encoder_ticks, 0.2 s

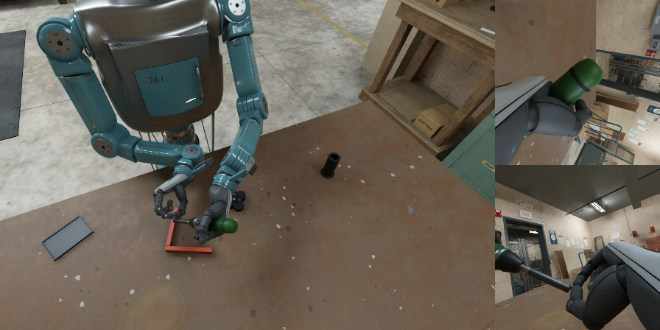R joints 26 3 -54 87 -80 -95 138, 541 -132 104, 93 -19 -31, 0 -84 54, 0, tips 17 40 105, 19 52 108, 7 44 67. L joints 48 0 -37 75 53 -26 120, 652 -104 227, 32 -85 42, -64 13 76, 0, tips 35 -64 102, 20 -38 67, 6 -38 66. Torso joints 255. Base. Camera 893 -102 744, -54 28 -79, 43 90 3
2340,2085,1437,3035,1136,972,3621,0,17,40,105,19,52,108,7,44,67,2594,2052,1624,2897,2654,1758,3416,0,35,-64,102,20,-38,67,6,-38,66,255,0,0,2048

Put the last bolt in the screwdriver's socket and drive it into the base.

2341,2082,1438,3028,1133,970,3627,1,17,42,105,20,48,105,7,44,66,2594,2050,1628,2900,2644,1748,3427,0,34,-65,102,21,-46,59,5,-48,58,255,0,0,2048
